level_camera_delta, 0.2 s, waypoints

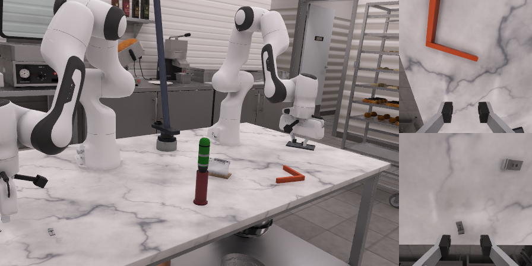R -473 442 791, 0 100 0, 63 0 -78, 42. L 452 367 1407, 0 100 0, -64 0 77, 36. Camera 1257, 2 25 97, 100 -6 0

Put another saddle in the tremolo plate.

R483509499500500500500 L500500500
